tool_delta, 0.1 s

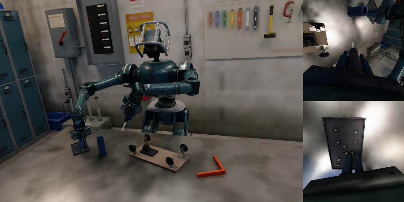R -483 662 1196, 0 100 0, 77 0 63, 9. L -175 458 1139, -39 80 46, -55 -60 58, 36. Base. Camera 677, -3 32 95, 100 10 0

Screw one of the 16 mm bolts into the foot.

R500500501500499501491 L500501500500500500464 B500500500
